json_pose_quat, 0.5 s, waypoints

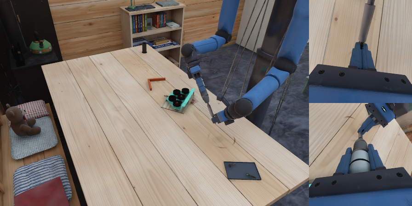R 402 15 224, 0 71 -70, 60 56 57, 36. L 402 141 110, 1 -62 -79, -100 0 0, 5. Base. Camera 1120 784 891, -39 -70 -60, -88 48 1
{"right": {"position": [0.402, 0.015, 0.224], "rotation": [0.119, -0.290, -0.876, -0.365], "gripper": 0.036}, "left": {"position": [0.402, 0.141, 0.110], "rotation": [0.230, 0.669, -0.668, 0.233], "gripper": 0.005}, "base": [0.000, 0.000, 0.000]}

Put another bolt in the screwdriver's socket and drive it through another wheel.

{"right": {"position": [0.402, 0.016, 0.225], "rotation": [0.049, -0.121, -0.915, -0.382], "gripper": 0.000}, "left": {"position": [0.401, 0.141, 0.111], "rotation": [0.231, 0.668, -0.667, 0.234], "gripper": 0.000}}
